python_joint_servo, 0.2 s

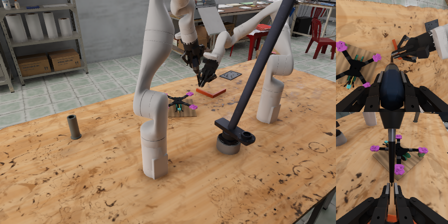R joints -48 67 -61 105 10 49 102, 425 -205 853, -23 73 -64, 95 30 0, 8. L joints 56 24 12 94 -22 44 -25, 398 -120 1001, 11 -37 -92, -17 -92 35, 34. Camera -542 664 1433, 72 -47 -52, -55 -84 0
right.servo_j([-0.843, 1.170, -1.059, 1.839, 0.168, 0.861, 1.781])
right.gripper.move(0.008)
left.servo_j([0.975, 0.420, 0.203, 1.633, -0.378, 0.766, -0.429])
left.gripper.move(0.034)

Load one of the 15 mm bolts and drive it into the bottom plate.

right.servo_j([-0.845, 1.166, -1.067, 1.839, 0.161, 0.867, 1.779])
right.gripper.move(0.009)
left.servo_j([0.980, 0.417, 0.227, 1.606, -0.334, 0.837, -0.452])
left.gripper.move(0.024)
